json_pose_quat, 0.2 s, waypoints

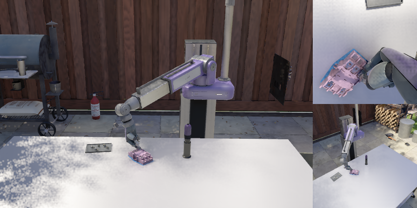R 578 -386 43, 48 68 -56, -50 -32 -81, 0, tips 16 44 121, 17 54 120, 7 33 73, -8 29 65, -17 31 59. Base. Camera 2117 -220 877, -94 -4 -35, -4 100 0
{"arm": {"position": [0.578, -0.386, 0.043], "rotation": [0.459, -0.808, 0.359, -0.090], "gripper": 0.000, "thumb": [0.016, 0.044, 0.121], "index": [0.017, 0.054, 0.120], "middle": [0.007, 0.033, 0.073], "ring": [-0.008, 0.029, 0.065], "little": [-0.017, 0.031, 0.059]}, "base": [0.000, 0.000, 0.000]}

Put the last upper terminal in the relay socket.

{"arm": {"position": [0.577, -0.386, 0.044], "rotation": [0.389, -0.836, 0.382, -0.057], "thumb": [0.017, 0.050, 0.118], "index": [0.018, 0.048, 0.118], "ring": [-0.008, 0.029, 0.064], "little": [-0.016, 0.030, 0.060]}}
